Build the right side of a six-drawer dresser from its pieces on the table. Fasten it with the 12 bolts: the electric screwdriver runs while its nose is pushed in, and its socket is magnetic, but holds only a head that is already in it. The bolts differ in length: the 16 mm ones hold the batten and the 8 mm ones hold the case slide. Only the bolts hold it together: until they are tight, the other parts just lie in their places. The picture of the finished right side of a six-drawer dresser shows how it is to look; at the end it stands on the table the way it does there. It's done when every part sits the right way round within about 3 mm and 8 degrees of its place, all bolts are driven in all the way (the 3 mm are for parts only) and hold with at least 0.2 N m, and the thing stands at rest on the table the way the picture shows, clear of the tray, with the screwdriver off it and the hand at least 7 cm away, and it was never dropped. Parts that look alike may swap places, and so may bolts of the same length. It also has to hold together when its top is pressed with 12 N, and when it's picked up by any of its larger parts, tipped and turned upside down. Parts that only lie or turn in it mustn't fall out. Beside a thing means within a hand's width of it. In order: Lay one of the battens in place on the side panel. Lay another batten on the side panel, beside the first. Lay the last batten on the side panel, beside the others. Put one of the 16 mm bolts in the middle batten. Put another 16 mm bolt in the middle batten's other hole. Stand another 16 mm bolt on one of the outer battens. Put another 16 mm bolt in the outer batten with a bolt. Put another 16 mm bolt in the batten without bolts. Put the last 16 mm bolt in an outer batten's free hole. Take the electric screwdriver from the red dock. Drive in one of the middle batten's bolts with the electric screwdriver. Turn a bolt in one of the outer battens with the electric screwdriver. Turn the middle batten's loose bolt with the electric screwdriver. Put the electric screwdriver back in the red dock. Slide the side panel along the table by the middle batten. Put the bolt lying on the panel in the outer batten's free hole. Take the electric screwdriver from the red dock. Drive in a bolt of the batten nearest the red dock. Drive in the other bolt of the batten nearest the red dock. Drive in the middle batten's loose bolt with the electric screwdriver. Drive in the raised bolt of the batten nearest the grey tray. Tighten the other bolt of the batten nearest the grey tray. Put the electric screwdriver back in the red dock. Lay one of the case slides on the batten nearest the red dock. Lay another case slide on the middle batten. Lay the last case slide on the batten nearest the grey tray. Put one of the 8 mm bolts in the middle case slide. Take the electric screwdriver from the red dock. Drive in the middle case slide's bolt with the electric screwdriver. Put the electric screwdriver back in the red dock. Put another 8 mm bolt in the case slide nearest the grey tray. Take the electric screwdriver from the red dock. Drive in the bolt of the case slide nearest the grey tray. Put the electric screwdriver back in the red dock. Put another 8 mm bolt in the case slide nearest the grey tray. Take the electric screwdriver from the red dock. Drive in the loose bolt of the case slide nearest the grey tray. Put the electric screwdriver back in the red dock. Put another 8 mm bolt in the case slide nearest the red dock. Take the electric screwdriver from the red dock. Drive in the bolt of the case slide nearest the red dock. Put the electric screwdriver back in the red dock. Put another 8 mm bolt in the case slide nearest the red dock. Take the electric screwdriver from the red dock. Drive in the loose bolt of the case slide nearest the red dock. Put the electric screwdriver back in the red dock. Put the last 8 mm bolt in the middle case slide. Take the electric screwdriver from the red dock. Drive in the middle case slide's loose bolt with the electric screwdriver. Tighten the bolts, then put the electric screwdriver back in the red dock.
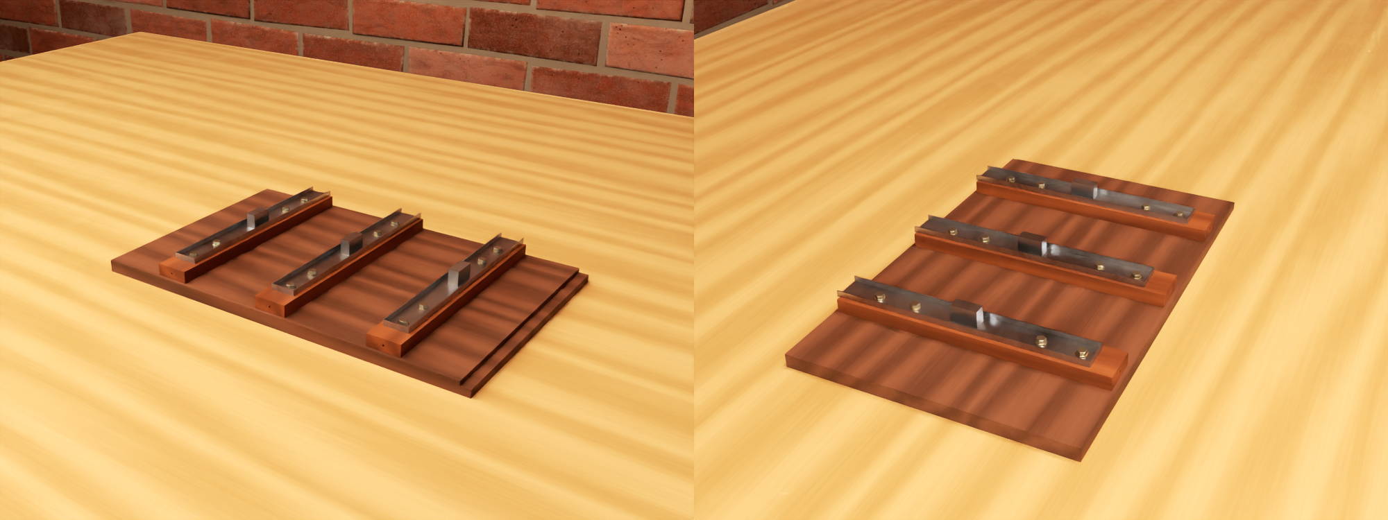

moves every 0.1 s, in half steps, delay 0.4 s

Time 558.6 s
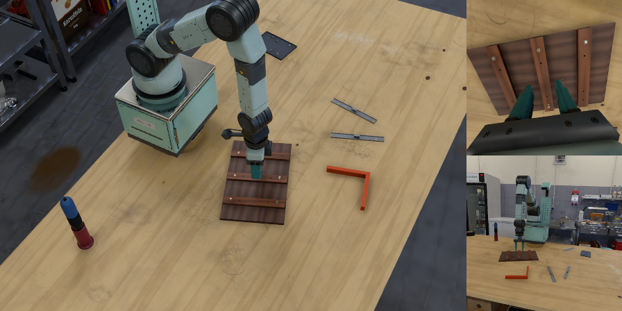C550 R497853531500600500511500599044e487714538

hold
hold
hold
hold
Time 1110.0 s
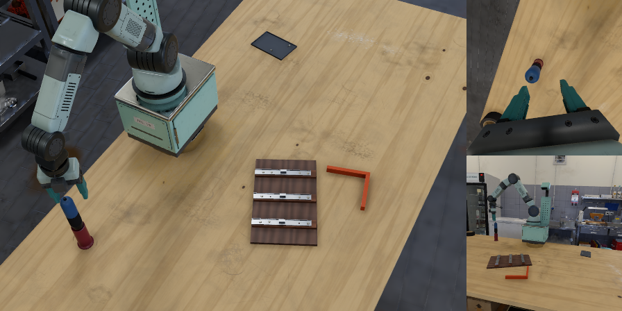C550 R376804476500600505599500514062e409695529

hold
hold
hold
hold
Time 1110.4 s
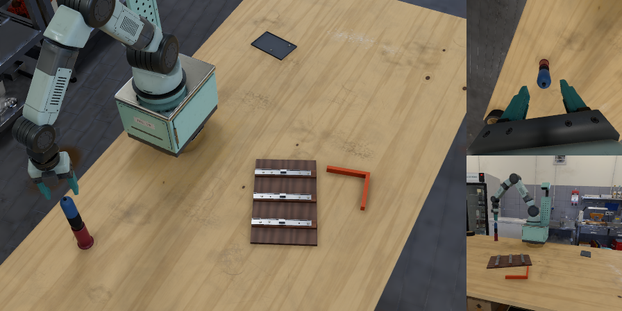C550 R370805479500600500599500517062e406694531

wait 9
R500504500
R500522500
R500544500500498500486
R500562500
R500570500
R500566500
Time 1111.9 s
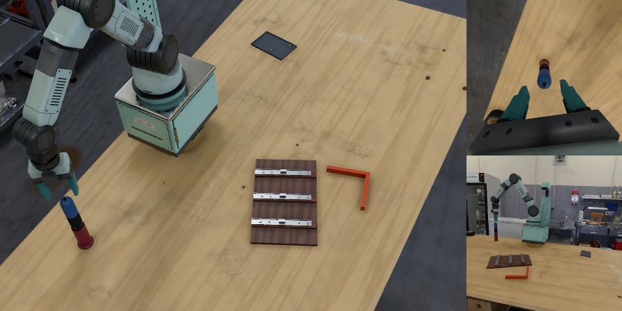C550 R370806479500600500599500517062e406694531

R500558500
R500544500
R500532500
R500516500
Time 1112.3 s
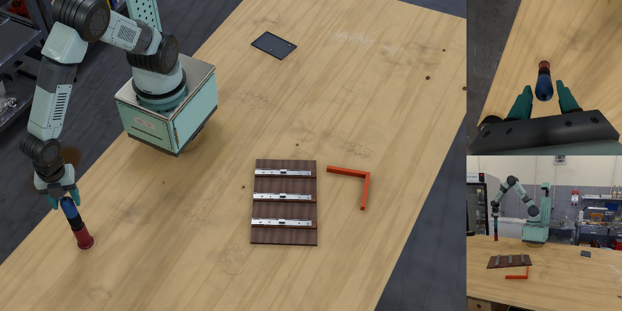C550 R370819479500600500598500517048e403699525

hold
hold
R500500500500500500460
R500500500500500500460
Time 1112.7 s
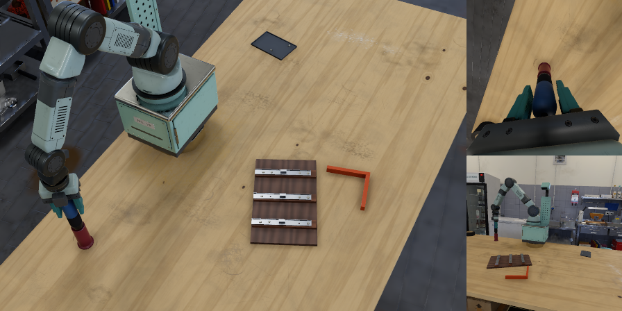C550 R370827479500600500598500517048e400704520

R500500500500500500460
hold
R500500500500500500464
hold
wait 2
